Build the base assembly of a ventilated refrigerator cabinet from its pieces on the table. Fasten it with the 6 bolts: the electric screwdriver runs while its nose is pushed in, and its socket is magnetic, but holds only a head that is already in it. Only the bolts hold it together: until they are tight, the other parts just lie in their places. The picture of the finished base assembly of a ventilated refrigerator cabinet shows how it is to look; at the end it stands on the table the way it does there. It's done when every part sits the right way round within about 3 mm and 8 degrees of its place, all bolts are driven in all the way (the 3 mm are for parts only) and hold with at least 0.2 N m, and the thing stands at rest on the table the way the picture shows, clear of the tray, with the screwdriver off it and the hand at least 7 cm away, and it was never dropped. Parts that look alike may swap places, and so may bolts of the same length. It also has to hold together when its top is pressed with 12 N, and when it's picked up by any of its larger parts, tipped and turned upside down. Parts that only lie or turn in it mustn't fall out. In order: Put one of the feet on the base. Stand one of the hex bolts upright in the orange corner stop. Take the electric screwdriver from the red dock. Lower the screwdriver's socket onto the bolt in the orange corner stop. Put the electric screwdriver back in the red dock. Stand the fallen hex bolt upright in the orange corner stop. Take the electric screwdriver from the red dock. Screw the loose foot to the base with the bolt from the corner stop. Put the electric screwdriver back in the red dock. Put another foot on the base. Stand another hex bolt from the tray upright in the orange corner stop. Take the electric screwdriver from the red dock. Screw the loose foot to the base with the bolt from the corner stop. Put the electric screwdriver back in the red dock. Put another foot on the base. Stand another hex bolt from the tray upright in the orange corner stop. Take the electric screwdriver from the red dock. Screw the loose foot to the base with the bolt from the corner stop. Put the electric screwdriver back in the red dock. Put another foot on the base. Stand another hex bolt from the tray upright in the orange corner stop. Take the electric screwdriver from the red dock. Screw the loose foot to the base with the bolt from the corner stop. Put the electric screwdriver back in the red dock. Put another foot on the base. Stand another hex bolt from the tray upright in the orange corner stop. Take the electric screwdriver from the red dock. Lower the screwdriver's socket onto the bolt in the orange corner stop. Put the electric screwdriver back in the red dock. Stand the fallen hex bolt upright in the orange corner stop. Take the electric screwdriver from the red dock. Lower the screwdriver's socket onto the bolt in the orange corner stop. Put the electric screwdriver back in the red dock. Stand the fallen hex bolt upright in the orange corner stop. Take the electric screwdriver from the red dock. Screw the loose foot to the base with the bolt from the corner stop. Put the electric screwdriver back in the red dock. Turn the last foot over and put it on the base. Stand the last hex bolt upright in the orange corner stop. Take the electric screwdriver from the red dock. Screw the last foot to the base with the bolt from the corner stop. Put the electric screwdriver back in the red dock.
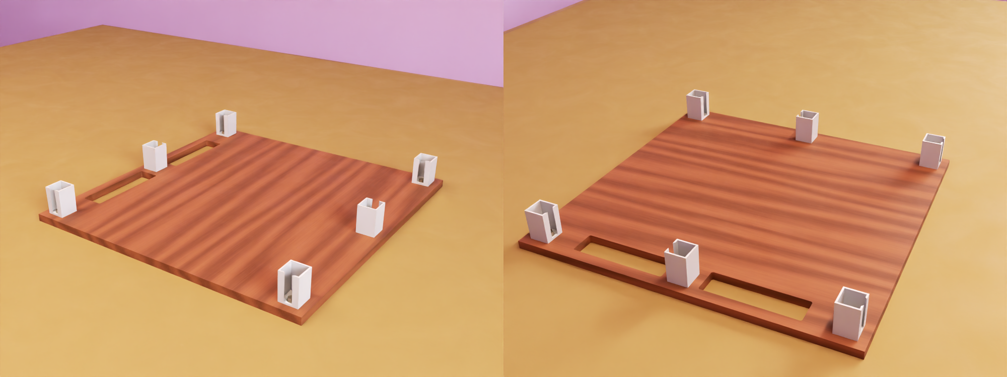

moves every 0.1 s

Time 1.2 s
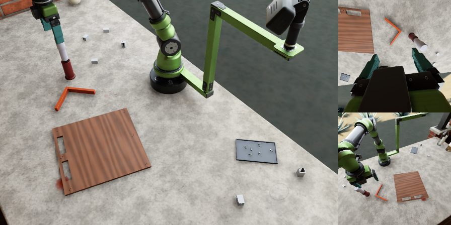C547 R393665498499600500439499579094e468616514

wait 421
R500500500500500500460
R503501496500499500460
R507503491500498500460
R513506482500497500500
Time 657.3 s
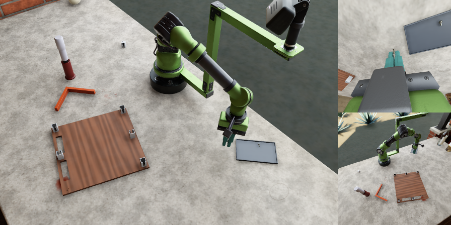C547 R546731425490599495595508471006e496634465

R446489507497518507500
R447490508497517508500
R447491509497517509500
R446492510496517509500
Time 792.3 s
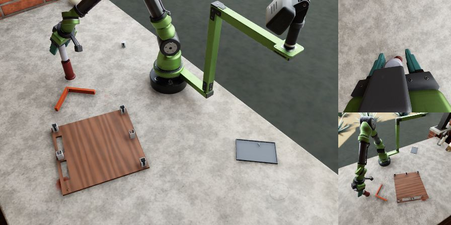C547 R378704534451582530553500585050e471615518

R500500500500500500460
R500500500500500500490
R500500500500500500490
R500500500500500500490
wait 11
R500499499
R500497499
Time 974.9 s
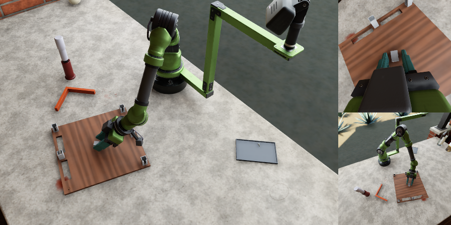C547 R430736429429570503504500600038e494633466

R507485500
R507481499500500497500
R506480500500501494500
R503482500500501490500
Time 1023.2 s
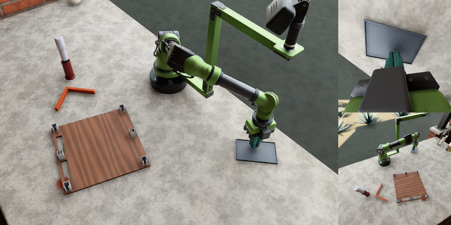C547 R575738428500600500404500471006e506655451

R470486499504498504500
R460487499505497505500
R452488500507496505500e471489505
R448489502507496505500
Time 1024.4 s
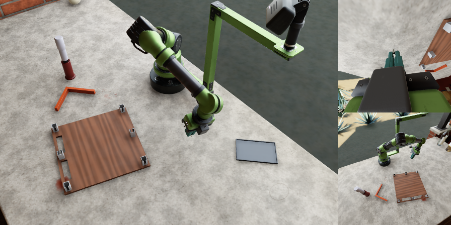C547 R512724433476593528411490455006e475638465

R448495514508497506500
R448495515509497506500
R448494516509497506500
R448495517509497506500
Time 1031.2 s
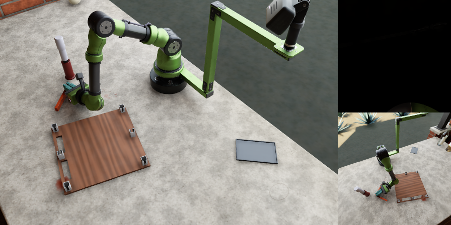C547 R385733506431524569429500429006e440647488

hold
R497500501
hold
hold
R498500502
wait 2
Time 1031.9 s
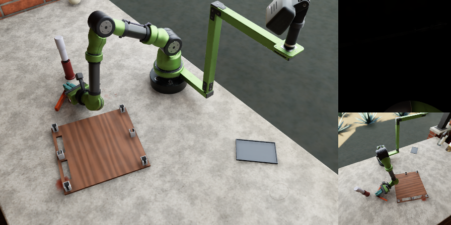C547 R385734506431524569429500429006e440647488

hold
hold
hold
R499500502500500500514
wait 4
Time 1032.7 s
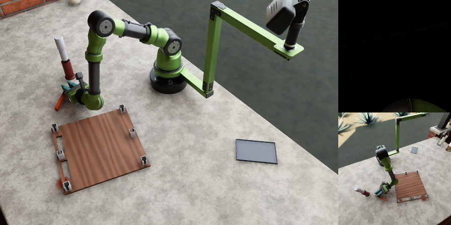C547 R385733506432524569429500429020e440646489

hold
hold
hold
hold
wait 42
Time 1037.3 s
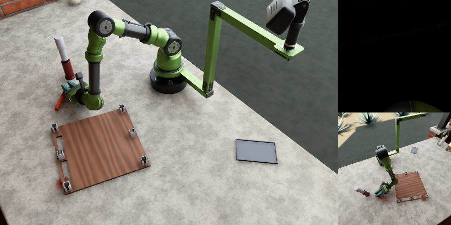C547 R385733506431524569429500429020e440646489

hold
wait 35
R500500499
R501498499
R502495498
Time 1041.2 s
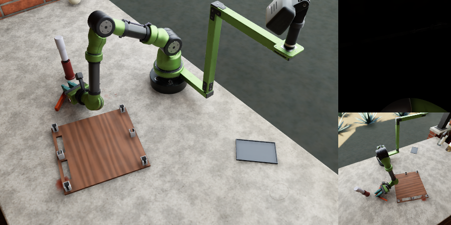C547 R385733506432524569429500429020e440646489

R504490498499500500500
R507486499497501500540
R510483504493503498540e509477518
R513482510489505496540
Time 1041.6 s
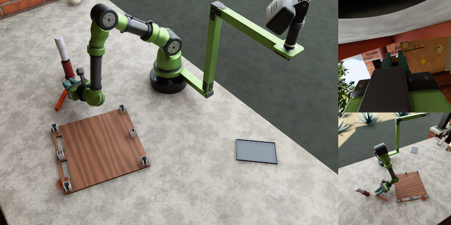C547 R388728506433529569428497431028e443639492

R517484516484507495533
R520487521481510494500
R521488524479512494500
R522489524478512494500
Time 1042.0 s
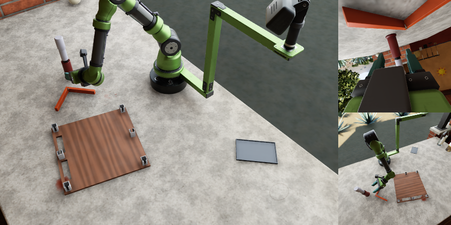C547 R396721514446552566419486444061e453625509

R521489524478513494500
R520489523479514494500
R518489522479515495500
R516490521478515495500
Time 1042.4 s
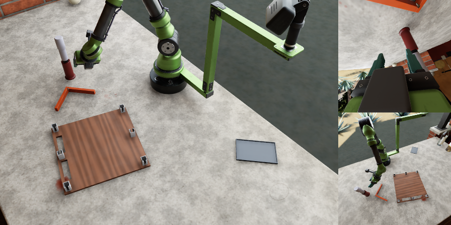C547 R405716525463576554408479467061e471615520

R512490520478514495500
R507490518478514496500
R503491516478513497500
R499490515477513498500e510498501
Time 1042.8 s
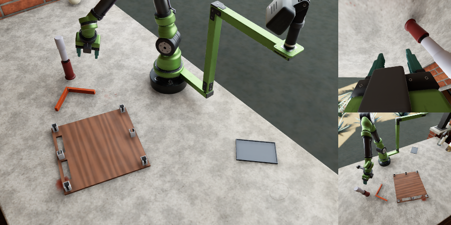C547 R408712533477592532403478494061e482611524

R495490513477512498500
R489489509476510498500
R485490508475509499500e487503509
R482489507475508500500
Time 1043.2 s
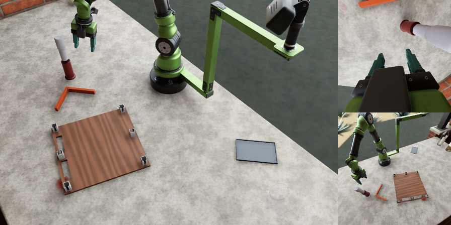C547 R404707538483598500403483518061e481612526

R479488504475507500500e478507510
R477487504475507500500
R474486502475506501500e472511511
R475488502477506501500
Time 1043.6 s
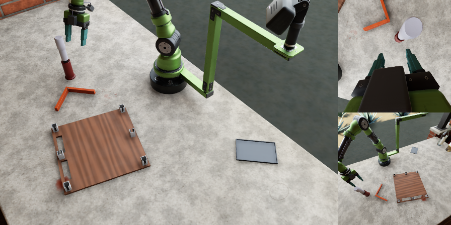C547 R394701540481592466406493533061e470616531

R477492496481504501500e475512507
R481496492486503501500
R485500487492501501500e486507498
R490503488496501501500
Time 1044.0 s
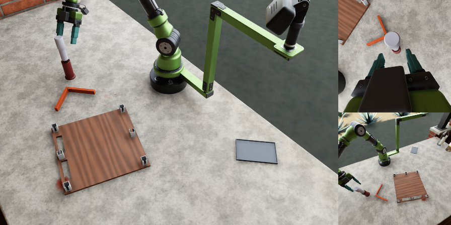C547 R386699537478582448407499538061e461620533

R495504489
R498504493
R499502497
hold
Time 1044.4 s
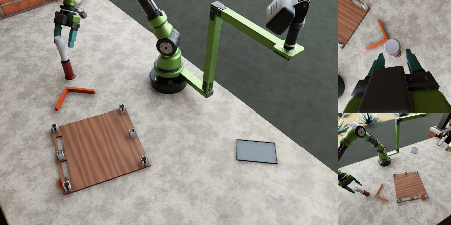C547 R384701534477582447408499538061e460620532

hold
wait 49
R499500499
R498501496
R497503492
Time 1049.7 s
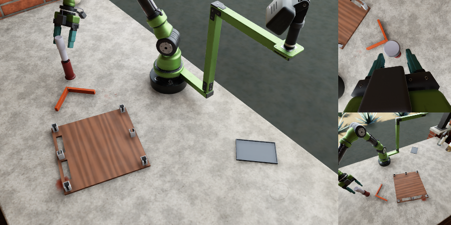C547 R384701533477582447408499538061e460620532

R495505488
R493506486
R493506486
R495506488
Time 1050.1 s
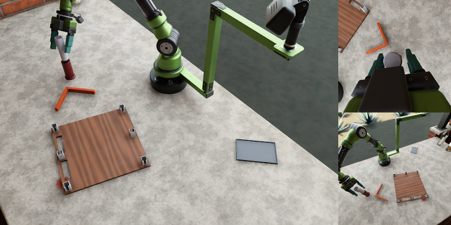C547 R381703527477582447408499538061e458621531

R497504491
R498502494
R499501497
hold
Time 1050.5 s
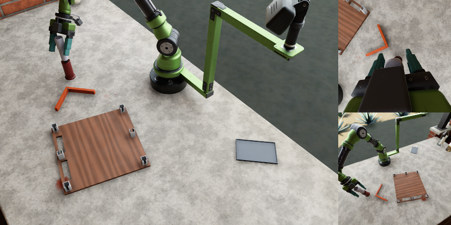C547 R380704525477582447408499538061e457621530

hold
R500500500499500500460
R500500500500500500460
R500500501500500500460
hold
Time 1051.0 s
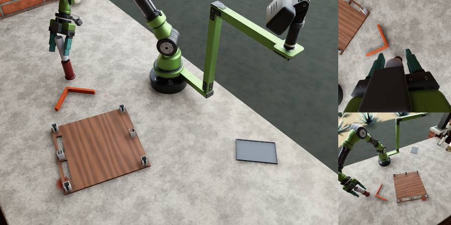C547 R380704525477581446408500538053e457621530

R500500500500500500460
R500500499500500500490
R500500499500500500490
R500500500500500500490
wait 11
R500498499
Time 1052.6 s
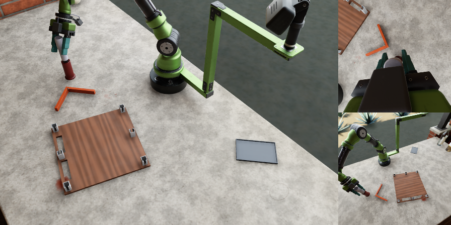C547 R380704525478582447408500538039e457621530

R500495499
R500489499
R500482500
R500475501
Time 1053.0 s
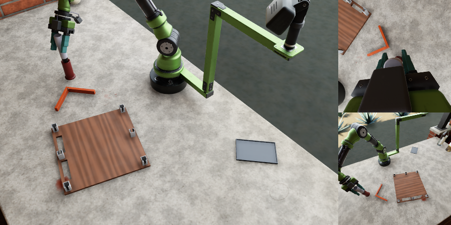C547 R380700525478582447408500538039e459620530

R500471500
R500468500
R500465499
R501466495499499500500
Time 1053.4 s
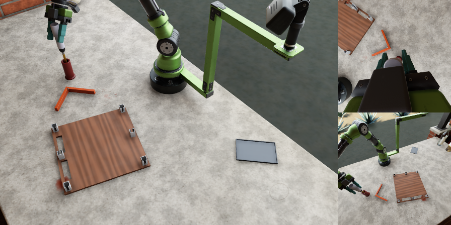C547 R381687525478582447408500538039e463618529

R502470489498499499500
R503481481498499498500
R504492472498499499500
R505506466
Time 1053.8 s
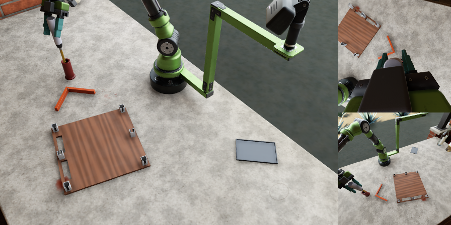C547 R382678517480581444407502537039e466616526

R506518464501500500500
R505527467502501501500
R504531473503501501500
R503529482503501501500
